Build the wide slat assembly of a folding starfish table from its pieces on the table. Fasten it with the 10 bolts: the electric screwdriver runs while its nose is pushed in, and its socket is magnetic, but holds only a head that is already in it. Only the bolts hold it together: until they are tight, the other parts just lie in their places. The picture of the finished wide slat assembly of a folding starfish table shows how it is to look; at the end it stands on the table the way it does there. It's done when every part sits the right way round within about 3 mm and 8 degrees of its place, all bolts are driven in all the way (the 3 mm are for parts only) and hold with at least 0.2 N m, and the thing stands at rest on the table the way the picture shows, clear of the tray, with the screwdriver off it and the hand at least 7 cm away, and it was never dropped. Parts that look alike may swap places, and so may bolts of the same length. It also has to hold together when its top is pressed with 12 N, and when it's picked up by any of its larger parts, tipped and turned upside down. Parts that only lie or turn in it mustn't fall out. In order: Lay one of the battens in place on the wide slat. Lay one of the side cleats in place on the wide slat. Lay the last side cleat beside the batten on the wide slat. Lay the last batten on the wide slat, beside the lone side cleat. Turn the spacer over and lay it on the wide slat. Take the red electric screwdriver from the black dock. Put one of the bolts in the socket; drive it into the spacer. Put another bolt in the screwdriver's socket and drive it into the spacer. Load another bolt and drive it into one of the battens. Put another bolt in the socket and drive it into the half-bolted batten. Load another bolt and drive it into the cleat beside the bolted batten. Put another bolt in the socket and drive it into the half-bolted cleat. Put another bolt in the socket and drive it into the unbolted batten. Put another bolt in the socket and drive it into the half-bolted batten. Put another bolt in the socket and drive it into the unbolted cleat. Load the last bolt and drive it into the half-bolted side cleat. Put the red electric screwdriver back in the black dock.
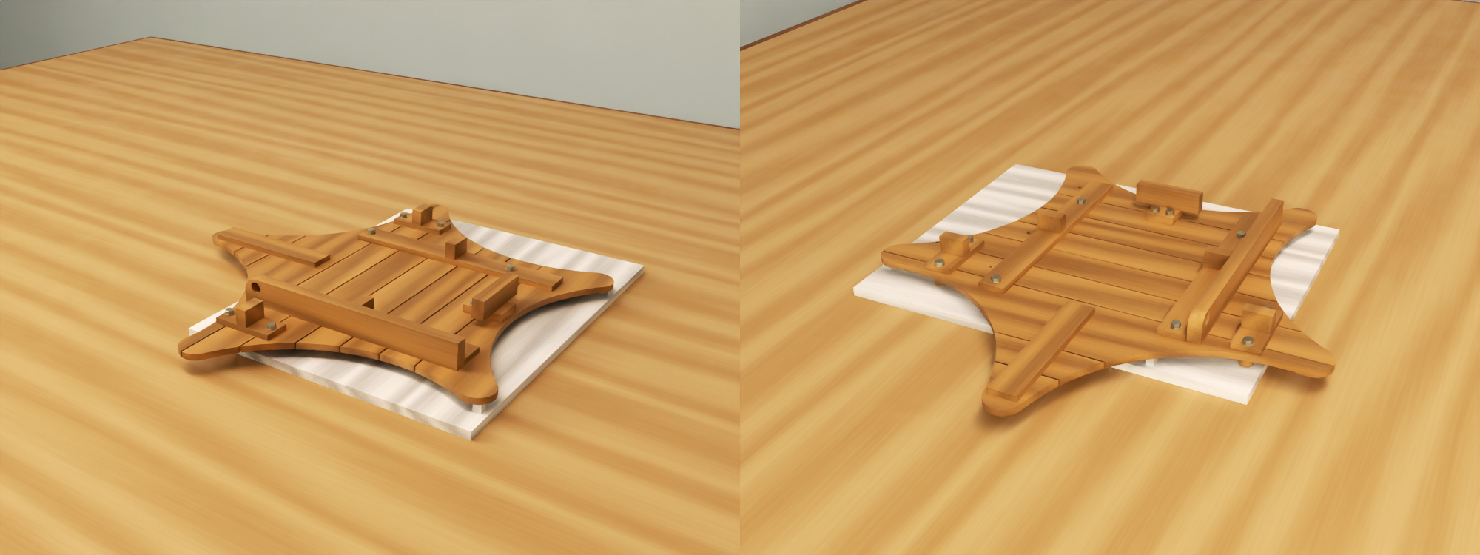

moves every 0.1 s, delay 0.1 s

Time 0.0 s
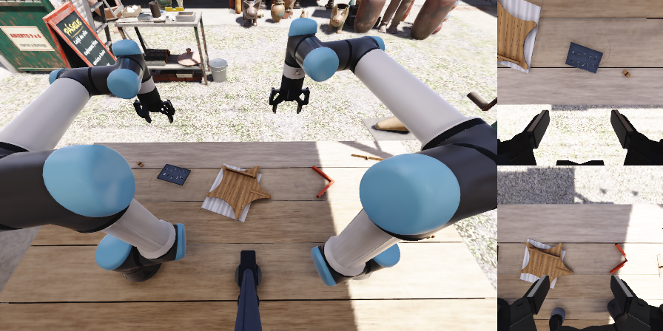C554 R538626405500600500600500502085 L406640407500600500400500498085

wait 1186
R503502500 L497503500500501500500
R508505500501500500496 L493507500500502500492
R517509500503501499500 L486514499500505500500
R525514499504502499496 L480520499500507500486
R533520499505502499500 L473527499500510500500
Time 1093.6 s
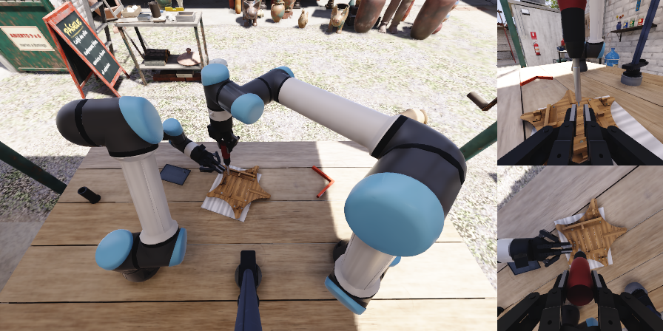C554 R478642372500600498583499444034 L467686377582514445444505418010

R522498518 L488501504516502496500
R528500523 L489502503518502496500
R532505525 L489502502518503496500
R531513524 L490502501518504496500
R526519521 L490502502518504496500
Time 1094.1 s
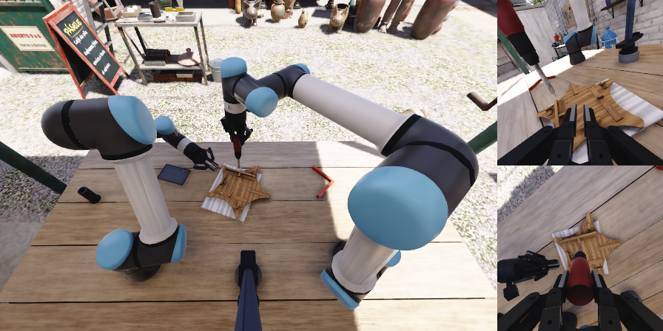C554 R492643384499600498583500444034 L459686380581526448442536427010

R521522516 L490502502518504497500
R515520511 L490501502518504497500
R509515507 L490502502518505497500
R505509504 L490502502519506498500
R503504502 L490502502518506498500
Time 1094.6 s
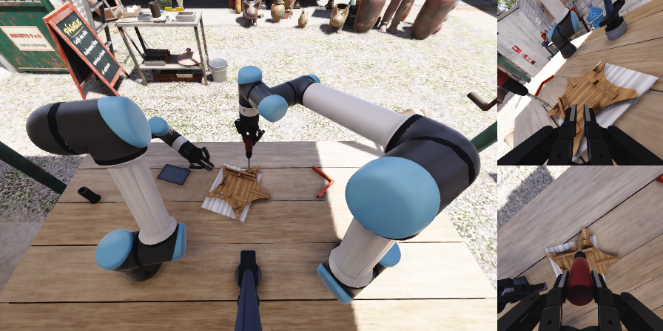C554 R501653391499600498583499444034 L454687381579537451440560447010

R501501501 L490501502518506497500
L489502502518507497500
L489502502517507498500
L490502502517507499500
L490502502517508499500
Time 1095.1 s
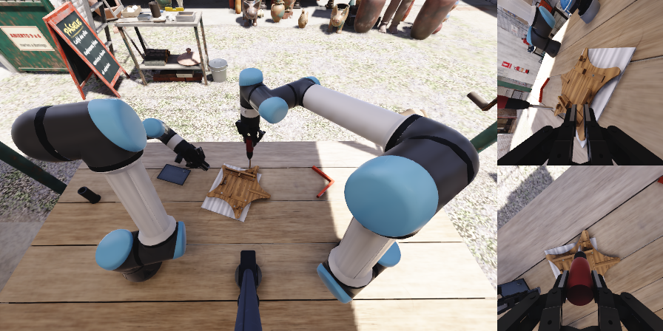C554 R501655392499600498583499444034 L448688382576548456439576478010

L490502502517508499500
L490502502517508498500
L490502502517509499500
L489502503516509500500
L489502502516510500500
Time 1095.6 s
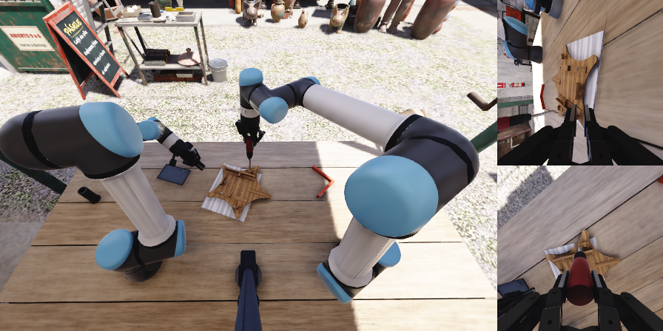C554 R501655392499600498583499444034 L443690383571559463441579513010

L489502502516510499500
L490502502516510499500
L490501502516511500500
L490501502515511501500
L489502502515511501500
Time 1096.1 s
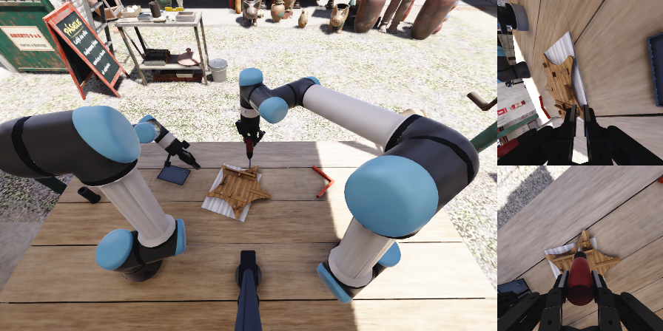C554 R501655392499600498583499444034 L437691384565569469448571547010

L489502503515512501500
L490502503515512501500
L490502502514512501500
L489502502514512502500
L489502502514513502500
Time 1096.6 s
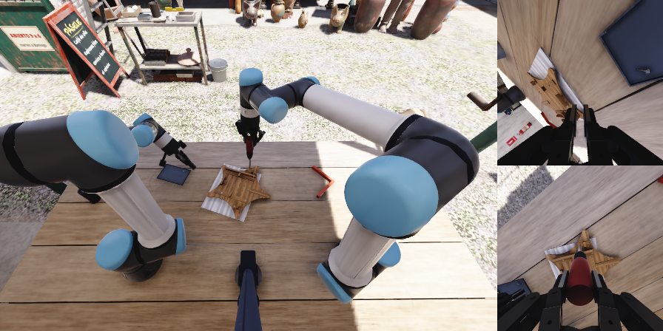C554 R501655392499600498583499444034 L431692385558577476461553575010

L490502502514513502500
L490502502513513502500
L489501502513513503500
L489501502513514503500
L489502502513514503500
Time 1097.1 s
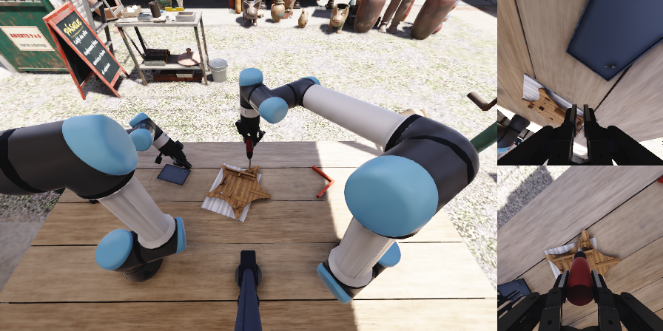C554 R501655391499600498583499444034 L425693387550585483481530593010

L490502502512514504500
L490502502512514504500
L489502502511514504500
L489502503511515504500
L490501503511515504500
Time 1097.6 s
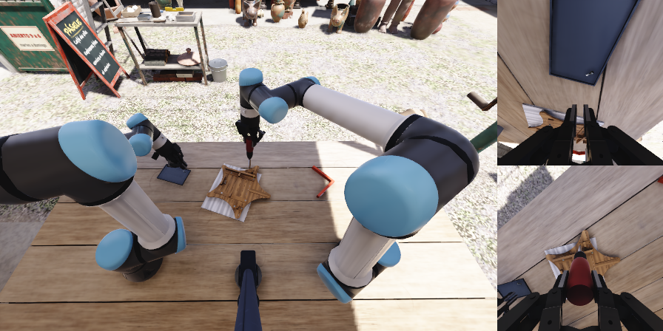C554 R501655392499600498583499444034 L419694388541591491506507600010

L490502502511515505500
L492503501510515505500
L494504501510515505500
L496505501510515506500
L498506501509516506500
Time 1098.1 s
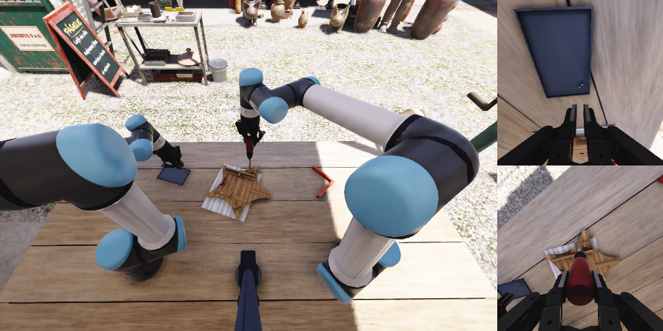C554 R501655392499600498583499444034 L414695389532595499535490593010

L499506500508516506500
L499507500508516506500
L500506501508516506500
L500506500508515506500
L499505500507513506500
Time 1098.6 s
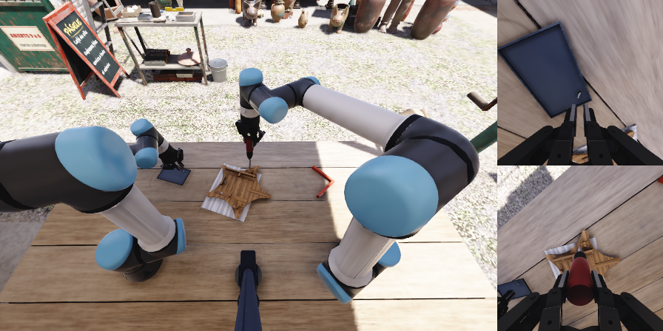C554 R501655392500600498583499444034 L414699389522597506563482575010

L499505500505511505500
L500504500503508503500
L500502500502504502500
hold
hold
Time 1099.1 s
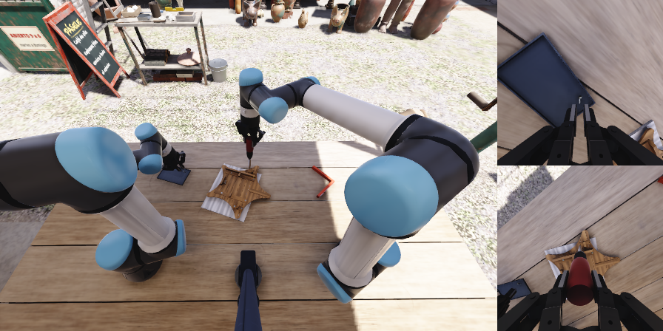C554 R501655392500600498583499444034 L413701389516598511577481561010

hold
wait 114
R500502499
R499506498
R499508498
R500509499
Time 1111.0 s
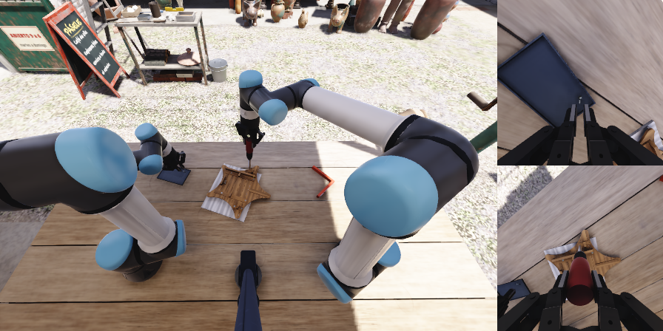C554 R501657391500600498583499444034 L413701389516598511577481561010

R500509500
R500509501
R500507500
R500505500
R500504500
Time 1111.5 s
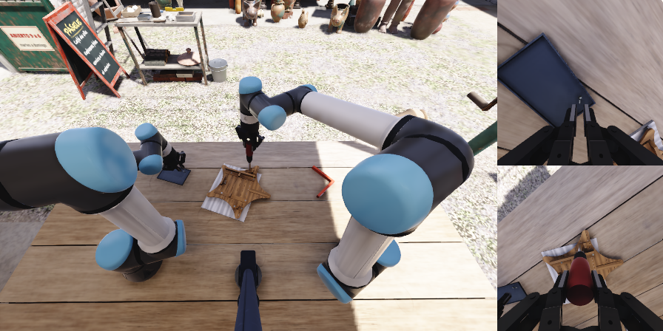C554 R501661391500600498583499444034 L413701389515598511577481561010

R500505500
hold
hold
hold
R500503500
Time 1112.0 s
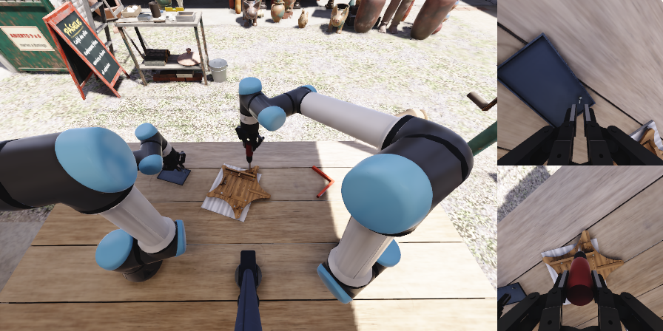C554 R501662391500600498583499444034 L413701389515598511577481561010

hold
hold
hold
hold
R500503500
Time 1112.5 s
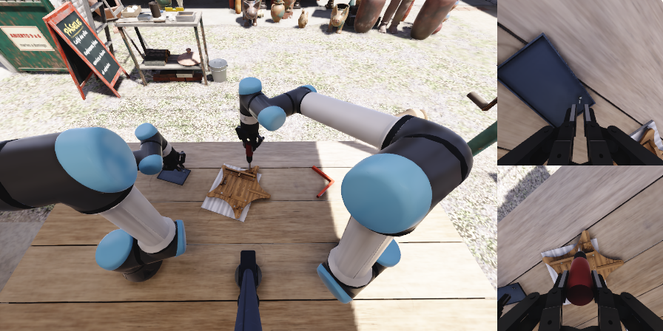C554 R501662391500600498583499444034 L413701389515598511577481561010

hold
R500504500
hold
hold
hold
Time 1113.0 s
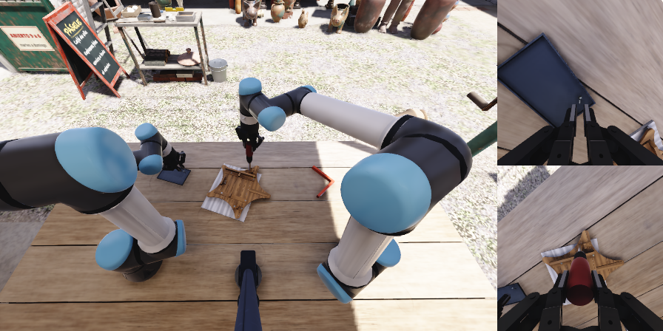C554 R501662391500600498583499444034 L413701389515598511577481561010

hold
R500504499
hold
hold
hold
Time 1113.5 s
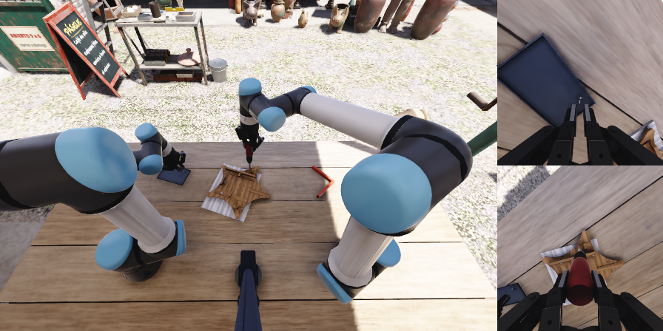C554 R501663391500600498583499444034 L413701389516598511577481561010

R501504500
hold
hold
R500504500
hold
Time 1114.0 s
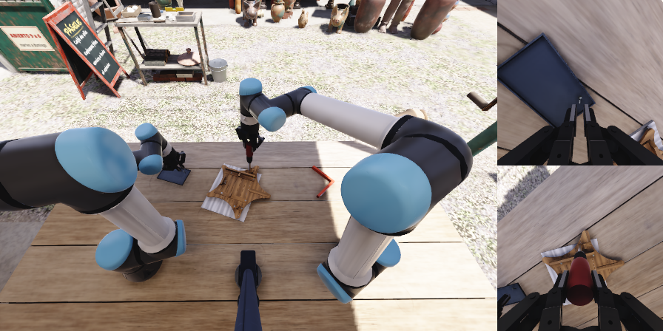C554 R501663391500600498583499444034 L413701389515598511577481561010

hold
R500504499
hold
hold
hold
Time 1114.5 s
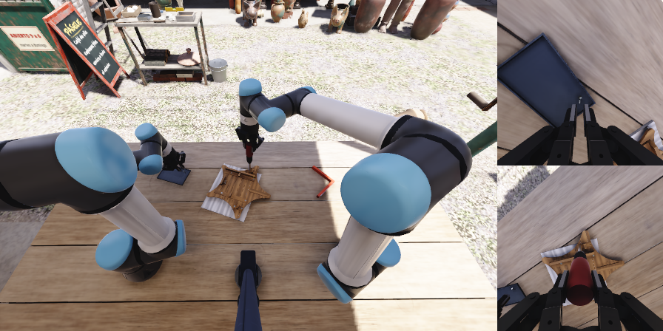C554 R501663391500600498583499444034 L413701389515598511577481561010

hold
R500504500
L501501500
L501504500
L501508501
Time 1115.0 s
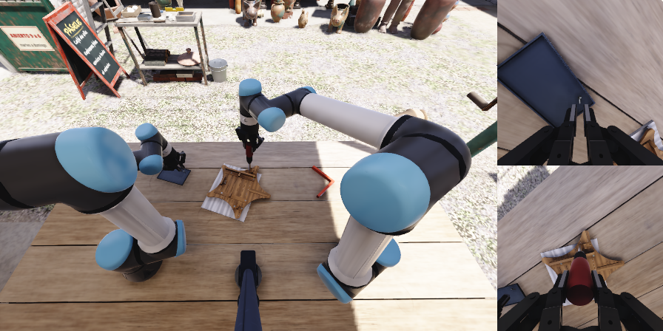C554 R501663391500600498583499444034 L414701389515598511577481561010

L502512502
R500504500 L502514502
L502513501
R501504500 L502510501
L501506501
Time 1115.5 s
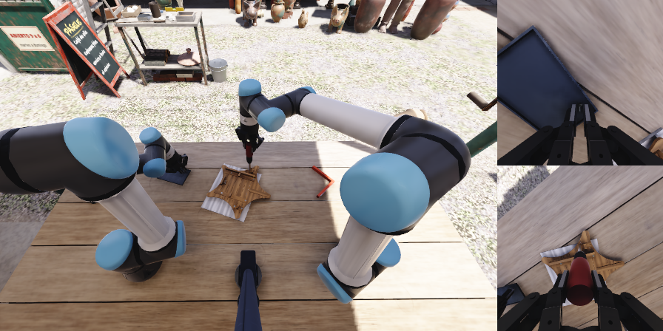C554 R501664391500600498583499445034 L415708390515598511577481561010

hold
R500504499 L500501500
L500501500500500500497
hold
hold
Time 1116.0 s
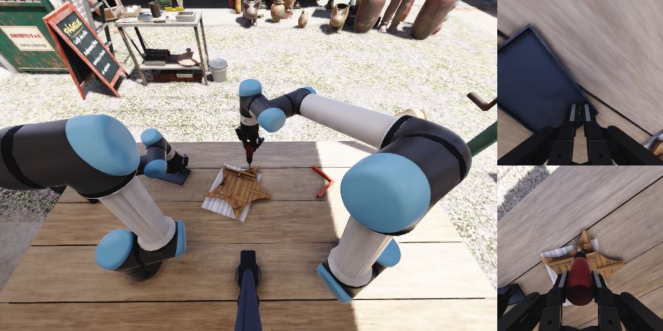C554 R501664391500600498583499444034 L414709390515598511577481561006

hold
hold
L498500500500500500497
L496500499
L495500499
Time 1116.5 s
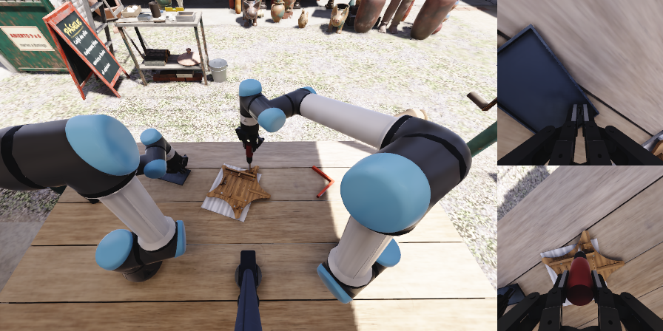C554 R501664391500600498583499444034 L414709390515598511577481561006

L496500499500500500504
hold
hold
hold
L500501500499500501500
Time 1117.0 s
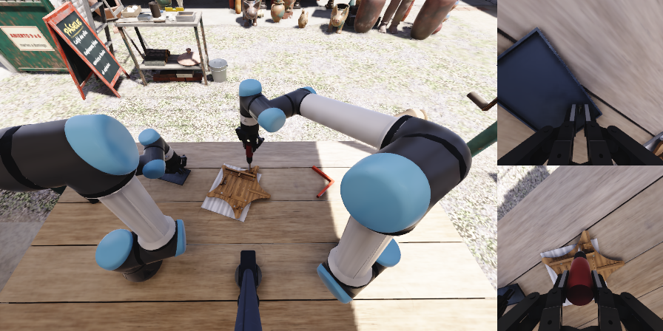C554 R501664391500600498583499444034 L413709390515598511577481561010

L501501500498500503500
L502501499496500505500
L503501497494500508500
L504501497493500509500
L503501498494500507500
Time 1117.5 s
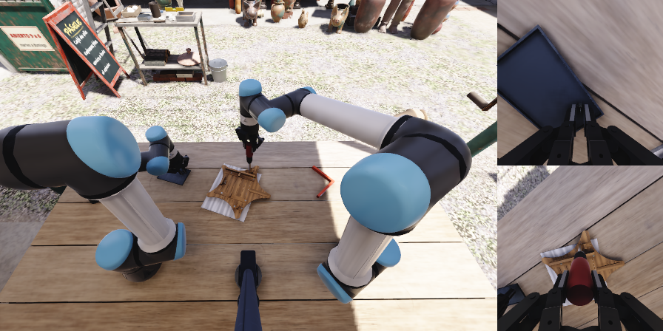C554 R501664391500600498583499444034 L414709389506600504578493562010

L502501498496500505500
L501501499
L500501500
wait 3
R500505500
hold
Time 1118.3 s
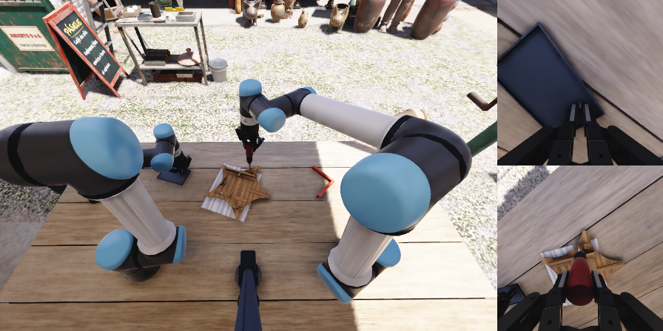C554 R501664391500600498583499444034 L414709389500600499578500562010

hold
hold
L500502500500500500495
L500502500500500500495
hold
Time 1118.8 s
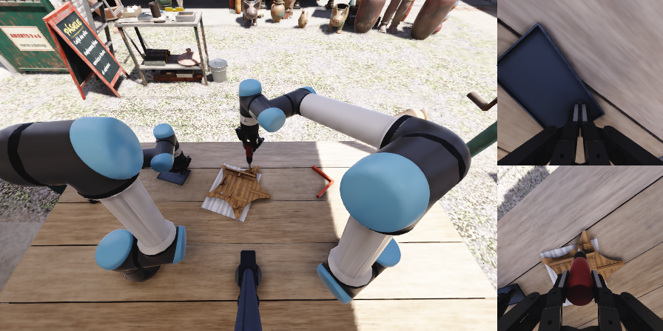C554 R501664391500600498583499444034 L414709389500600499578500562002

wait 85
L500501500
L500499500
L500496500
L501491500499498500500
L503488499499495499500
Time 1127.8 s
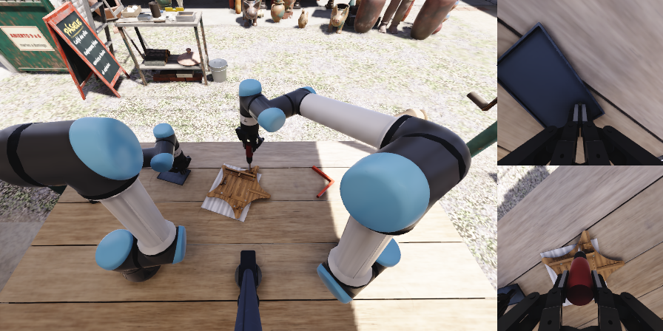C554 R501664391500600498583499444034 L414709389500600499578500562002

L506487499499492498500
L508487498498488498500
L510490498497485497500
L511492498497483497500
L512493498496482497500
